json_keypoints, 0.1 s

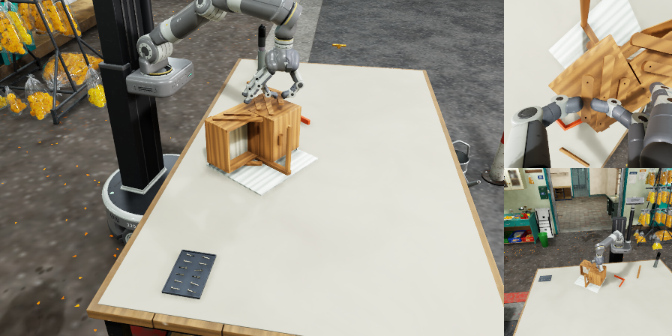R 700 -283 210, -4 -3 -100, -90 -44 5, 11, tips 0 -20 158, 30 111 168, 0 14 160, -30 111 168. Base. Camera 1094 -1647 855, -28 79 -55, 94 34 0
{"arm": {"points": [704.8, -279.0, 329.4, 713.3, -276.0, 208.7, 685.7, -289.3, 210.3], "thumb": [0.0, -19.8, 158.0], "index": [30.3, 110.6, 167.7], "middle": [0.0, 14.2, 159.6], "ring": [-30.3, 110.7, 167.9]}, "base": [0.0, 0.0, 0.000]}

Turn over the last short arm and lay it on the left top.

{"arm": {"points": [704.2, -280.1, 318.2, 708.0, -279.6, 197.9, 690.0, -288.3, 198.9], "thumb": [0.0, -17.8, 157.0], "index": [30.3, 110.7, 167.6], "middle": [0.0, 11.4, 158.4], "ring": [-30.3, 111.4, 167.4]}, "base": [0.0, 0.0, 0.001]}
